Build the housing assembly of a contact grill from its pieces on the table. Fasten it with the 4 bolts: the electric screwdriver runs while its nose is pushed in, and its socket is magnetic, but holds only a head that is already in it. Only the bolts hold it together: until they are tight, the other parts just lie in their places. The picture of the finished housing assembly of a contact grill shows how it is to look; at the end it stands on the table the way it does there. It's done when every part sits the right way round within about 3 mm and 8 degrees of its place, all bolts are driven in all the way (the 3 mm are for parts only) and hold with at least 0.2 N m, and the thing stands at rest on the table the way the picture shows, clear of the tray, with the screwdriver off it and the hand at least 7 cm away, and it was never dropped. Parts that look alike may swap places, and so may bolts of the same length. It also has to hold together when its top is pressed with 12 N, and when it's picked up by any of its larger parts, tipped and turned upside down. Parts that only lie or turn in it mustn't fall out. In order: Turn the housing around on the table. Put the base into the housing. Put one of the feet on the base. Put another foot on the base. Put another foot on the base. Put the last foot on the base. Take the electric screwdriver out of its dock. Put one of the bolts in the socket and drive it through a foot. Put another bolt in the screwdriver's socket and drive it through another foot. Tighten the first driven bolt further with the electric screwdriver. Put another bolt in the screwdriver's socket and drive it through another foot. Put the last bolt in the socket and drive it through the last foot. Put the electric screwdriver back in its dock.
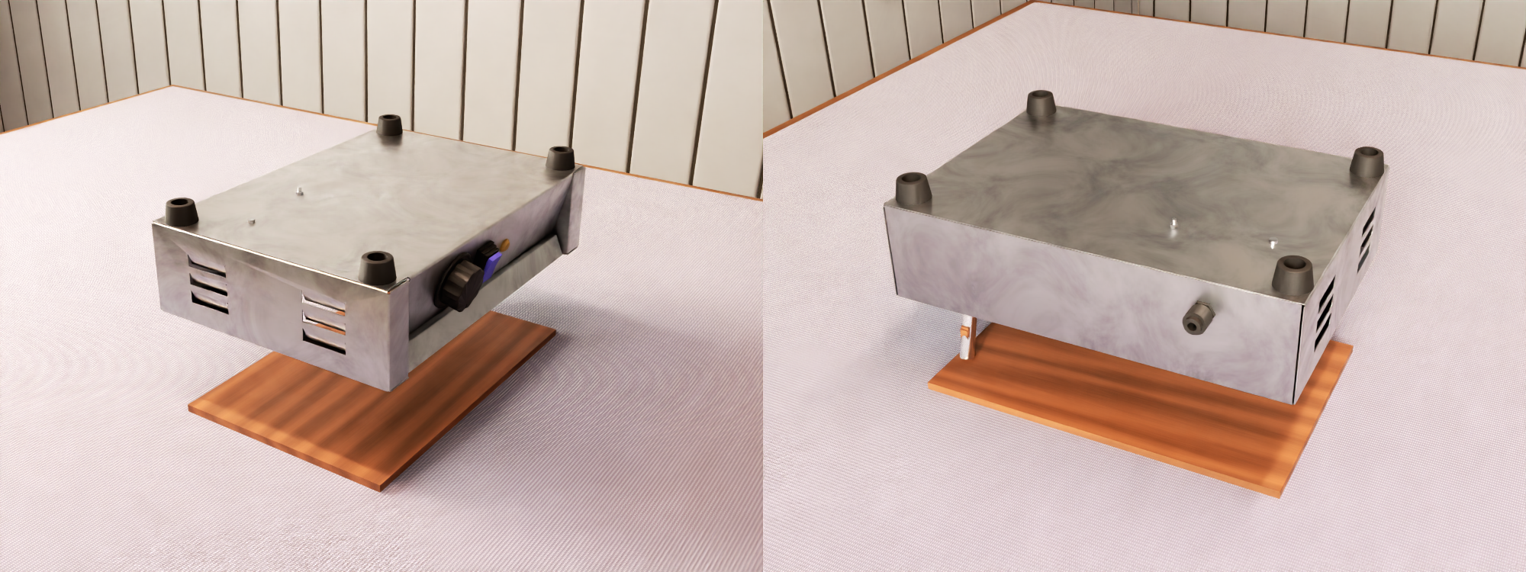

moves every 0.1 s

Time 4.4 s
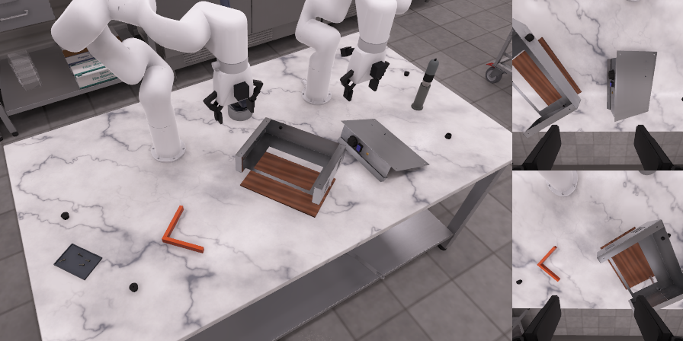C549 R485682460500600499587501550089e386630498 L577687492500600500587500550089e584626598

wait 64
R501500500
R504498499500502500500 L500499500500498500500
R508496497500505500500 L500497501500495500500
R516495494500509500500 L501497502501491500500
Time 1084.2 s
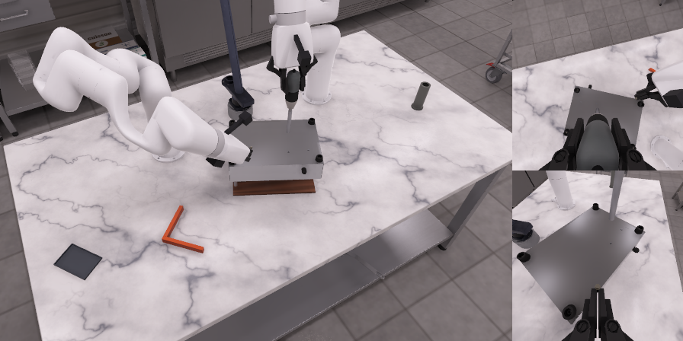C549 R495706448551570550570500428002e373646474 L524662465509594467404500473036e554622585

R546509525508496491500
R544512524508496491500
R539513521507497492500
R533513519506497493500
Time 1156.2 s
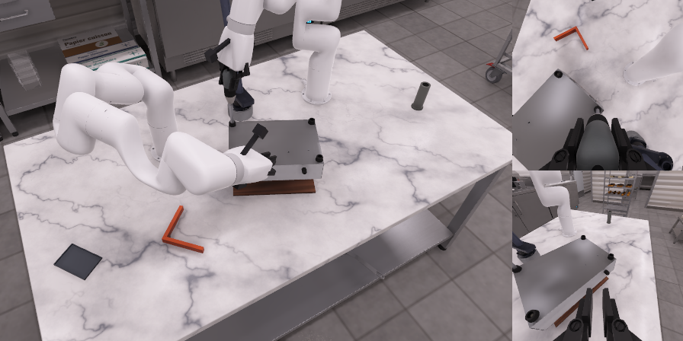C549 R508694429556550566577499436013e386657450 L478681494476594476429500571036e556623595

hold
hold
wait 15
L500505500
L501503501
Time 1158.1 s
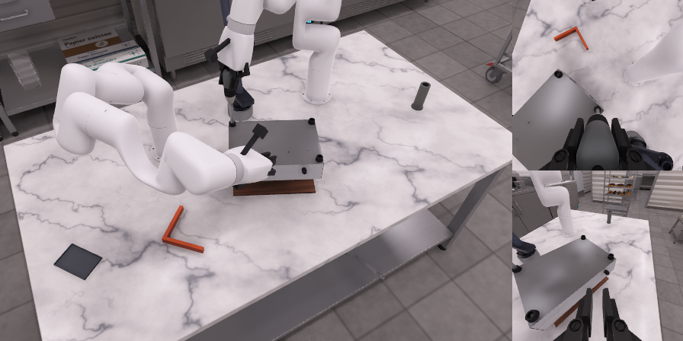C549 R508694429556550566577499436013e386657450 L478680494476594476429500571036e556623595

L501501501
L500500500
L500500500
L500500500
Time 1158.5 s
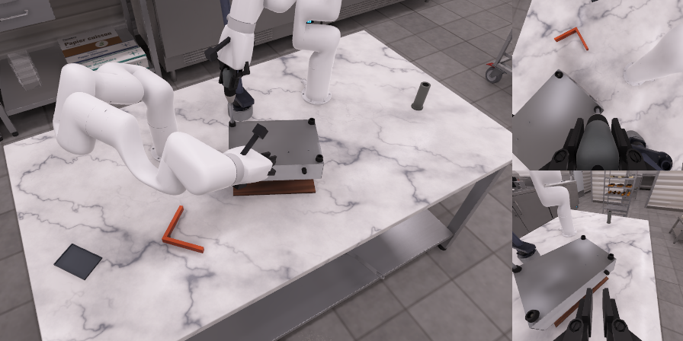C549 R508694429556550566577499436013e386657450 L478680495476594476429500571036e556623595

L500499500
L500498500
L500497500
L500496501
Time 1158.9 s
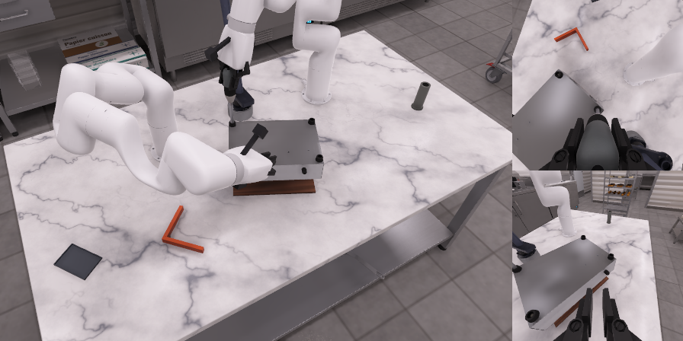C549 R508694429556550566577499436013e386657450 L478680495476594476429500571036e556623596

L500494500
L500492500
L500491500
L501494500
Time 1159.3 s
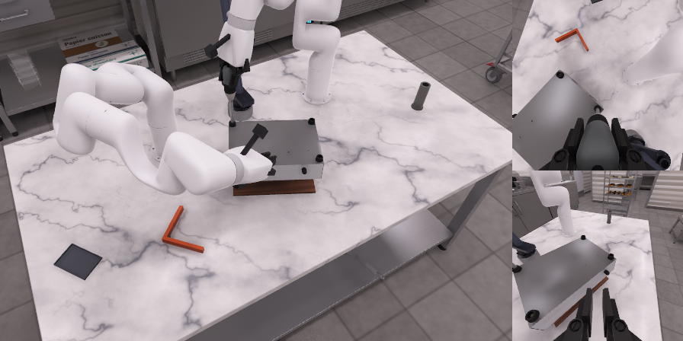C549 R508694429556550566577499436013e386657450 L478677495476594476429500571036e556623596

L500492500
L500492500
L500495500
hold
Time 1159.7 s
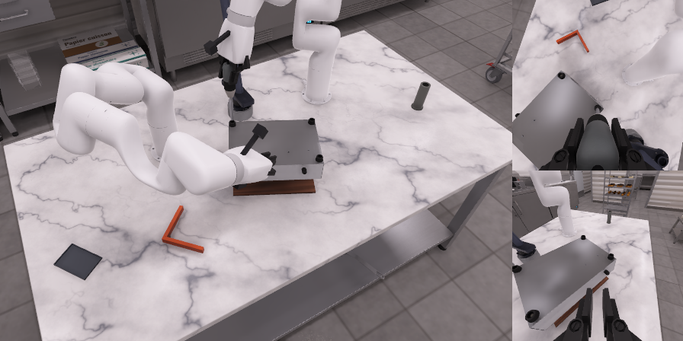C549 R508694429556550566577499436013e386657450 L478675495476594476429500571036e557623596

hold
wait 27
R499500500 L500498500
R496499499499500501500 L500495500
R492498497498501501500 L501492500
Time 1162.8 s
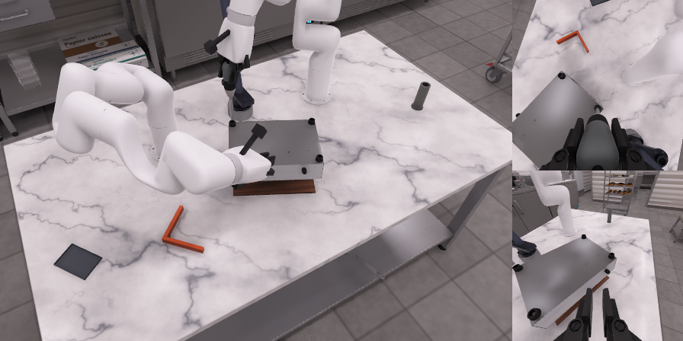C549 R507694429556551566577499436013e386657450 L478674495476594476430500571036e557623596

R484497494497501502500 L504493501500498500500
R476497492497502504500 L509495502501495500500
R469494489496502504500 L517496505500491500500
R465495488495502505540 L526494508500488500500
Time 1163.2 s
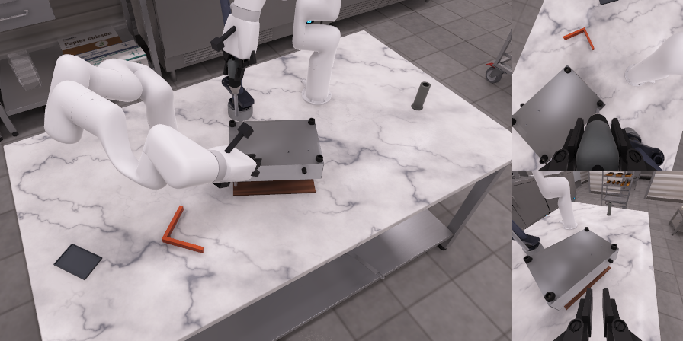C549 R496692425555557561575500433013e381654455 L484672496478594474423500564036e557623599

R462497486495502505540 L535494513500486500500
R464498489495501505540 L541495515500484500500
R464499488495502505540 L544497516500483500500
R465499487495502505537 L547497517500483499500
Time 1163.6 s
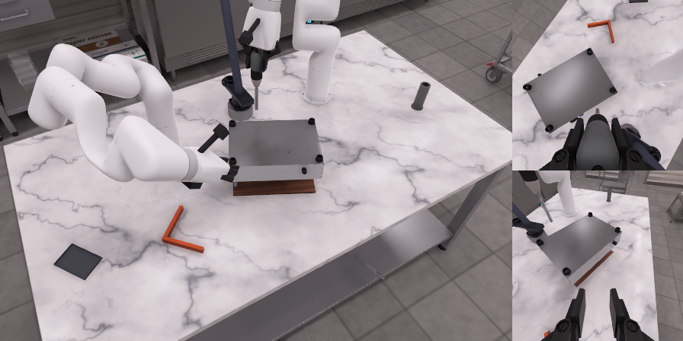C549 R480691419553566554572499431037e376651463 L502670503485594469410500543036e559628615

R468500489496501505500 L548498517501484499500
R474498492497501504500 L546497517501485500500
R482498494498501503500 L547498518500485500500
R489500496498501502500 L546499520500485499500
